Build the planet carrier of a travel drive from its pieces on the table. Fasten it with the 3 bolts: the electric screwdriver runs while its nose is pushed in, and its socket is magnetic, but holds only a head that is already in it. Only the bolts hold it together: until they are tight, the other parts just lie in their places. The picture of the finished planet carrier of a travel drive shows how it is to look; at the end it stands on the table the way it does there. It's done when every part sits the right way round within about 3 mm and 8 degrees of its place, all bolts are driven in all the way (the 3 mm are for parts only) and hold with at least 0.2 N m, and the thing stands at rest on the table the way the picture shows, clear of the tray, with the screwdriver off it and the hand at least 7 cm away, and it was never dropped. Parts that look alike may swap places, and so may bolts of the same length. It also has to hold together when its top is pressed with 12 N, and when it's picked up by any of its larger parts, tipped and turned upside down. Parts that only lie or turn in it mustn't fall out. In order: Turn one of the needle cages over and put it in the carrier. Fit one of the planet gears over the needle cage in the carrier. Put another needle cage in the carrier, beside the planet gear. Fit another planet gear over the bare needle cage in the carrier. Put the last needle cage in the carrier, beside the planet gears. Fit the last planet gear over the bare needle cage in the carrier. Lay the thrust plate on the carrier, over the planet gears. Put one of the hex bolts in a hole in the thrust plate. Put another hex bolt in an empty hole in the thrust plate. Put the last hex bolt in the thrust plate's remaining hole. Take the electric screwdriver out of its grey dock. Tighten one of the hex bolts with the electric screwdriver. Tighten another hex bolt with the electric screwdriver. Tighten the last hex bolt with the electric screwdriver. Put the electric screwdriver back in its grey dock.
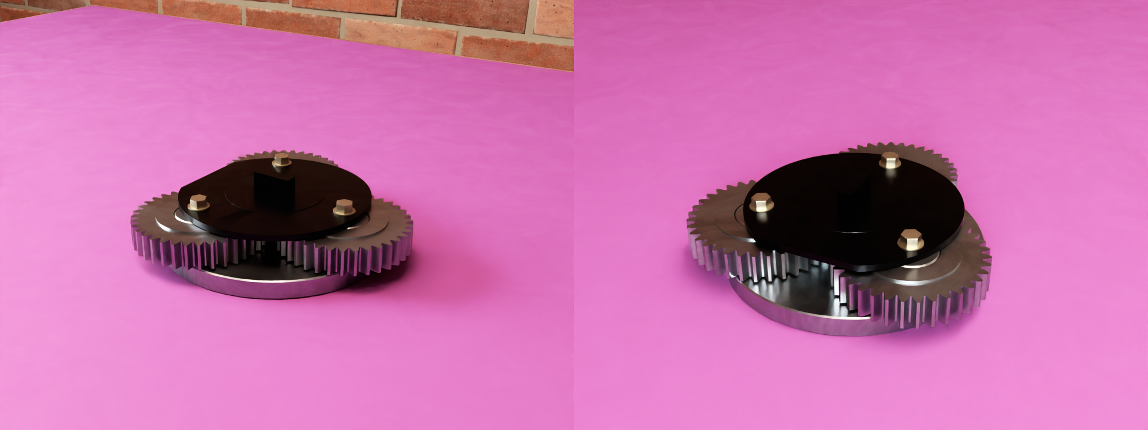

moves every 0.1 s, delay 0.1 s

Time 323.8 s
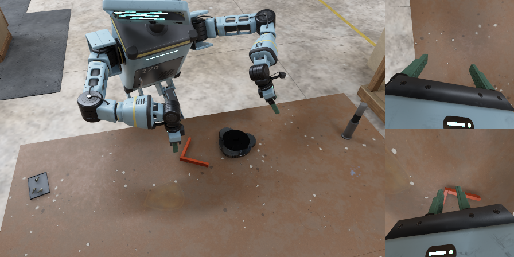C547 R471751459501600499477501597027e394692467 L606742521551586496493499400101e591674597

R449502485500496501500e453497505
R449503485500496501500
R448502486500496501500
R448501486501496500503 L500499500
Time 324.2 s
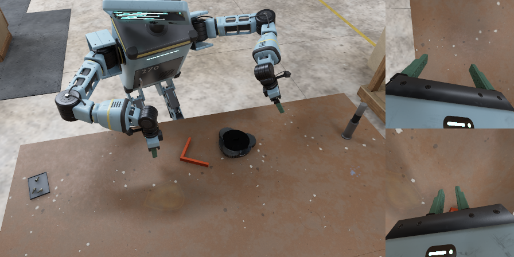C547 R451752454500600499472501596027e373691470 L607742522551586496492499400101e591674598

R449501485501496500500
R449501484500496501496
R450501485500495501500e465496518
R451501485500495500495
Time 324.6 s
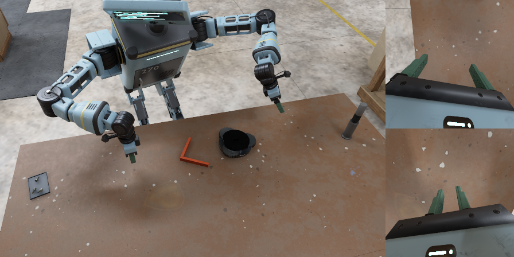C547 R428752447500600500466500594025e355691478 L607741522551586496492499400101e591674598

R451502484500496500500
R449504484500496500500
R450503484500496500500 L500500500
R451502484500496501500
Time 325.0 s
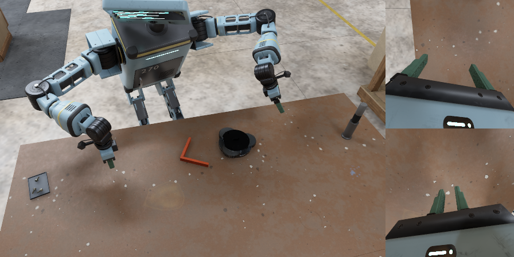C547 R406753441500600500460500591025e343691487 L607742522551586496493499400101e591674598

R452503484500496501503
R452503483500496500500
R451503482500496500500
R450502483499496500495
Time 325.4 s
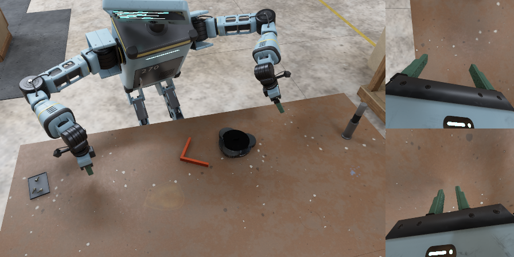C547 R385754433500600500454500589028e336691493 L607742522551586496492499400101e591674598

R449502485499496501500
R448502485500496501500
R450502484500496500500
R452502485500495500500
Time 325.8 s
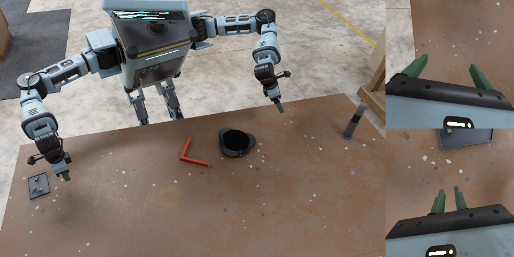C547 R363755427500600500449500586023e333691497 L607742522551586496493499400101e591674598

R454504485500496501500
R462504487499497501500
R473502491499497500500
R484500495
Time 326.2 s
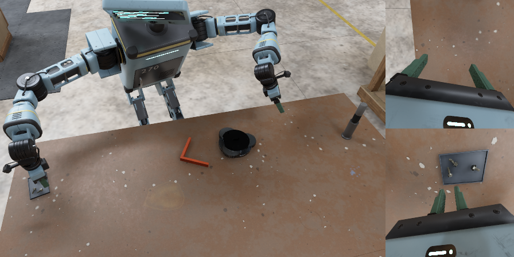C547 R344757421500600500444500583023e333692497 L607742522551586496493499400101e591674598

hold
R499500499
hold
hold
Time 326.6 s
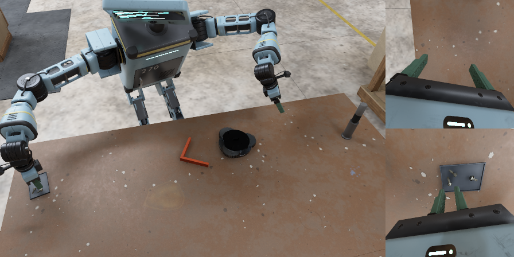C547 R341757420500600500443500582023e334692496 L607742522551586496493499400101e591674598

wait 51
R500501500
R500507501
R499514501
R500515501
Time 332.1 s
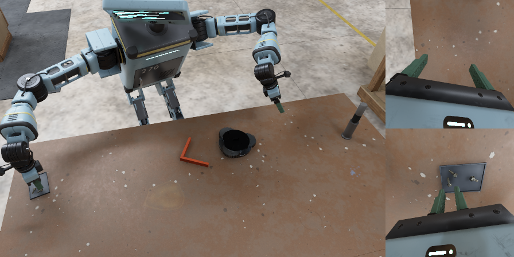C547 R341760420500600500443500582023e334692496 L607742522551586496493499400101e591674598

R501514500
R501513500
R500511501
R500507501
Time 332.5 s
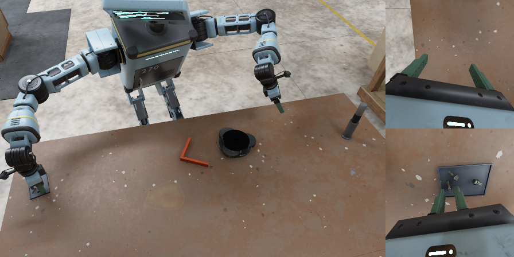C547 R342765420500600500443500582023e334694496 L607742522551586496493499400101e591674598

hold
R500500500
R500499500500500501477
hold
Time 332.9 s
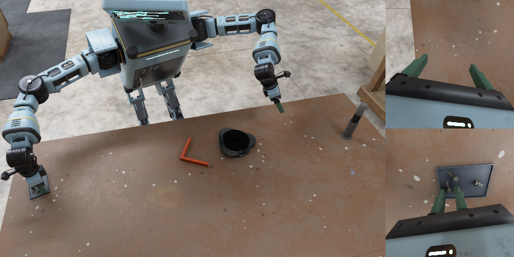C547 R342766421499600500443500582014e334694496 L607742522551586496493499400101e591674598

R500500500
hold
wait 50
R500494500
R499485499
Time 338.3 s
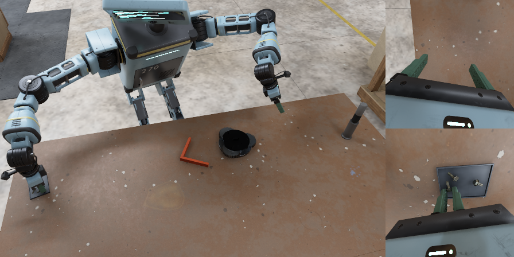C547 R342766421499600500443500582013e334694496 L607742522551586496493499400101e591674598

R501473500500501499500
R504463501
R517464505502500498500
R536475509503501496500
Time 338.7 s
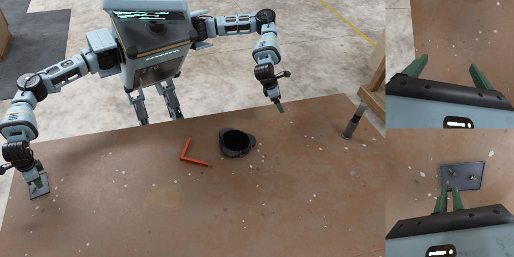C547 R343753421500600500444501583013e333691497 L607742522551586496493499400101e591674598

R548486511503501494500
R551493511503501493500
R553497512504502493500
R554501514504502493500
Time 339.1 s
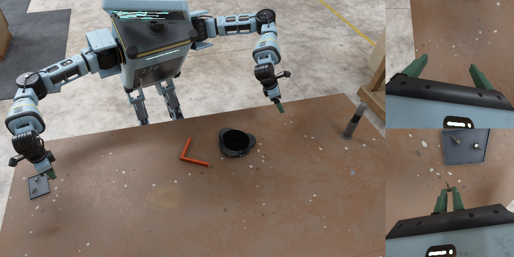C547 R366747426510599505446501584013e334691496 L607742522551586496493499400101e591674598

R553502514503501493500
R551501513503501493500e507499492
R551500512503501493500
R553500511503502493500
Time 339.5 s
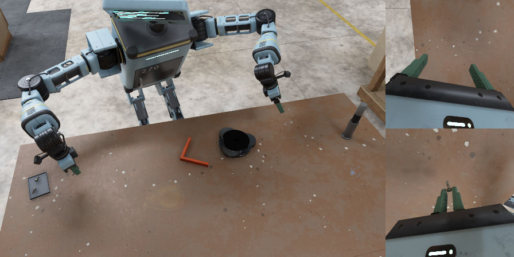C547 R389747432520598509447503585013e337691492 L607741522551586496493499400101e591674598

R553500511504502493500
R554498511503501493500
R553497511503501493500
R551499513503502494500e517502486
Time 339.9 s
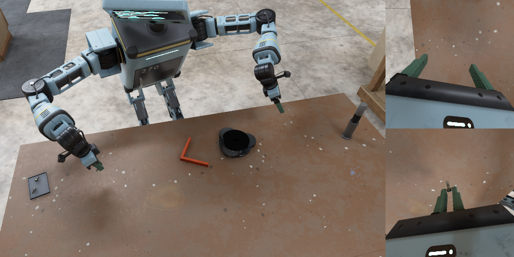C547 R413747437530595513450504586013e344693486 L607742522551586496493499400101e591674598

R552500514503502493500
R554501514503501493500
R553501514503501493500
R552499514503502493500
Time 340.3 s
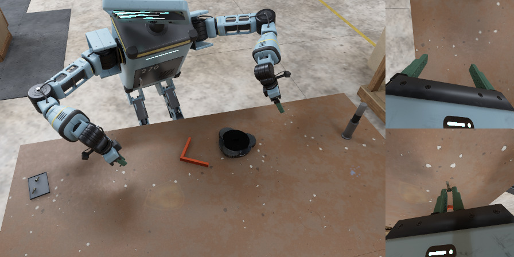C547 R433747442538591516452504587013e353696480 L607742522551586496493499400101e591674598

R550498513503502494500e524503487
R550498513504501494500
R551498512504501493500
R550500513503501493500
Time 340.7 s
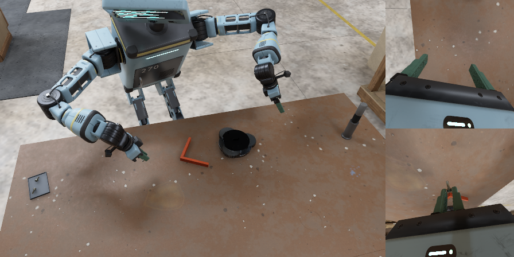C547 R456746448547586520454504589013e364698474 L607742522551586496493499400101e591673598

R550498513503501493500e529505489
R552497513503502494500
R552497512504502494500
R551497513504501493500
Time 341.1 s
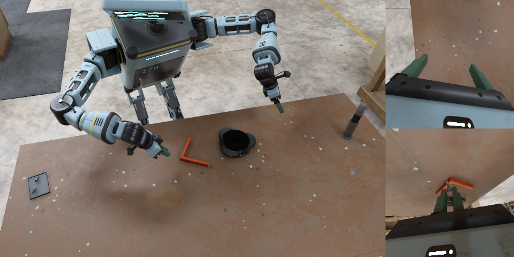C547 R481746454556579524457503590013e379701469 L607741522551586496493499400101e591674598

R551499512503501493500
R552499510503501494500
R553500510504501494500
R553501512504502493500
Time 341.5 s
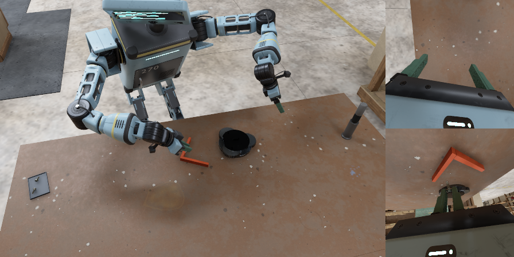C547 R501745458562573527458502590013e396705468 L607742522551586496493499400101e591674598

R552501513503502493500e540506504
R551499512503502494500
R553498512503502494500
R554499512503501493500
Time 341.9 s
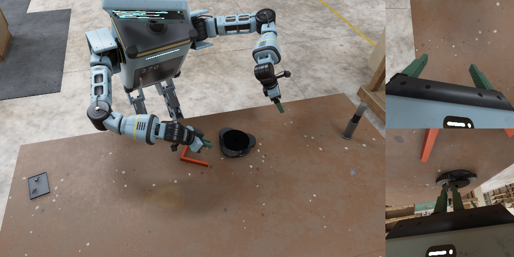C547 R524745463570565530460501592013e415708471 L607742522551586496493499400101e591674598

R551502511503501493500
R545507509503502494500
R531513506
R514517502500501498500
